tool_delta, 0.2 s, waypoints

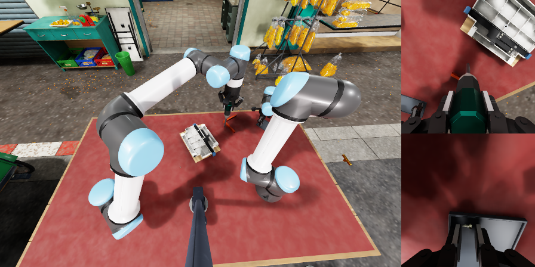R 476 823 663, 12 99 -10, 66 0 75, 17. L 156 532 542, 2 100 -1, -90 2 44, 33. Camera 852, 0 83 56, 100 0 0

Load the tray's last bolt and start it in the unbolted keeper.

R500500503500500500492 L499500499499500499467
